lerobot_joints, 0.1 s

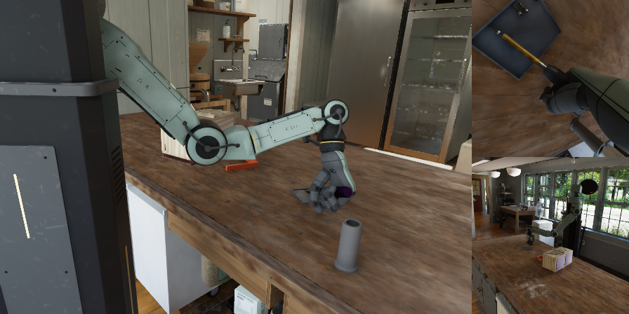R joints 79 35 72 -23 -109 -9, 107 -550 26, -42 58 -70, -7 -78 -62, 0, tips 44 76 123, 27 50 77, 7 48 77, -13 45 71. Torso joints 560. Base. Camera -622 -312 425, 95 -3 -32, -3 -100 2
{"j1.pos": 79.3, "j2.pos": 35.4, "j3.pos": 71.8, "j4.pos": -22.6, "j5.pos": -109.4, "j6.pos": -8.6, "grip.pos": 0, "thumb_x.pos": 44.2, "thumb_y.pos": 76.2, "thumb_z.pos": 123.4, "index_x.pos": 27.1, "index_y.pos": 50.0, "index_z.pos": 77.0, "middle_x.pos": 6.9, "middle_y.pos": 48.4, "middle_z.pos": 77.3, "ring_x.pos": -13.4, "ring_y.pos": 45.2, "ring_z.pos": 70.8, "t1.pos": 559.7, "forward.pos": 0.0, "left.pos": 0.0, "turn_left.pos": 0.0}

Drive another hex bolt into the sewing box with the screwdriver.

{"j1.pos": 79.3, "j2.pos": 35.3, "j3.pos": 72.2, "j4.pos": -22.4, "j5.pos": -109.2, "j6.pos": -9.0, "grip.pos": 0, "thumb_x.pos": 43.1, "thumb_y.pos": 78.2, "thumb_z.pos": 122.0, "index_x.pos": 27.9, "index_y.pos": 56.8, "index_z.pos": 70.8, "middle_x.pos": 6.8, "middle_y.pos": 51.2, "middle_z.pos": 75.0, "ring_x.pos": -13.4, "ring_y.pos": 46.1, "ring_z.pos": 69.5, "t1.pos": 559.8, "forward.pos": 0.0, "left.pos": 0.0, "turn_left.pos": 0.0}
